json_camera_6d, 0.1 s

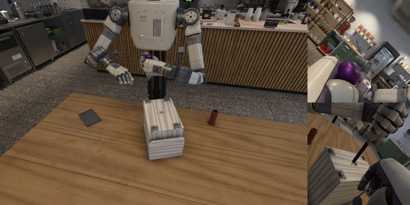R -140 -89 828, 29 85 43, 79 4 -61, 4, tips 17 33 107, 18 61 108, 7 43 74, -10 40 66, -21 39 59. L -51 -222 755, -47 -54 70, 87 -16 46, 0, tips 37 -65 102, 20 -35 72, 5 -34 70, -9 -32 63, -22 -31 61. Base. Camera 712, 0 -79 -62
{"right": {"position": [-0.140, -0.089, 0.828], "rotation": [0.543, -0.521, 0.659, 0.788, 0.043, -0.614], "gripper": 0.004, "thumb": [0.017, 0.033, 0.107], "index": [0.018, 0.061, 0.108], "middle": [0.007, 0.043, 0.074], "ring": [-0.010, 0.040, 0.066], "little": [-0.021, 0.039, 0.059]}, "left": {"position": [-0.051, -0.222, 0.755], "rotation": [0.141, -0.826, -0.545, 0.873, -0.156, 0.463], "gripper": 0.000, "thumb": [0.037, -0.065, 0.102], "index": [0.020, -0.035, 0.072], "middle": [0.005, -0.034, 0.070], "ring": [-0.009, -0.032, 0.063], "little": [-0.022, -0.031, 0.061]}, "base": [0.000, 0.000, 0.000]}

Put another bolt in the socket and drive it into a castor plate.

{"right": {"position": [-0.140, -0.089, 0.828], "rotation": [0.542, -0.522, 0.659, 0.788, 0.043, -0.614], "gripper": 0.003, "thumb": [0.017, 0.033, 0.107], "index": [0.018, 0.060, 0.108], "middle": [0.007, 0.044, 0.074], "ring": [-0.010, 0.040, 0.065], "little": [-0.021, 0.039, 0.059]}, "left": {"position": [-0.049, -0.223, 0.746], "rotation": [0.127, -0.775, -0.619, 0.849, -0.239, 0.472], "gripper": 0.000, "thumb": [0.034, -0.070, 0.099], "index": [0.021, -0.042, 0.054], "middle": [0.007, -0.044, 0.055], "ring": [-0.010, -0.042, 0.055], "little": [-0.022, -0.041, 0.049]}, "base": [0.000, 0.000, 0.000]}
